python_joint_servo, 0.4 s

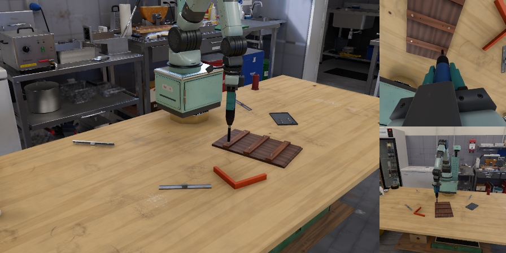R joints 5 27 -7 129 7 25 -58, 355 -103 185, -1 -1 -100, 64 -77 0, 36. Camera 1220 -1065 647, -69 60 -40, 66 75 0
arm.servo_j([0.095, 0.475, -0.119, 2.252, 0.117, 0.431, -1.005])
arm.gripper.move(0.036)

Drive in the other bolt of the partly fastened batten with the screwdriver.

arm.gripper.move(0.026)
